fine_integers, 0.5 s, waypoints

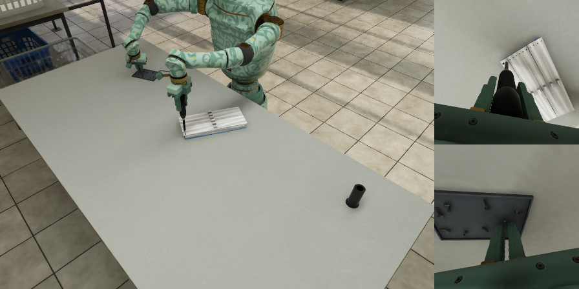R 516 -381 24, -25 -24 -94, 69 -72 0, 8. L 678 244 182, 0 0 -100, -95 -30 0, 34. Base. Camera 1275 1115 965, -48 -53 -70, -73 68 -1
51595,-38064,2381,27582,11118,-4845,771,67764,24395,18156,-25281,18586,11,3440,0,0,0

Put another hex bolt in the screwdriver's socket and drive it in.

51578,-38078,1768,27580,11121,-4844,885,67736,24412,17757,-25278,18591,-9,2438,-1,-10,0
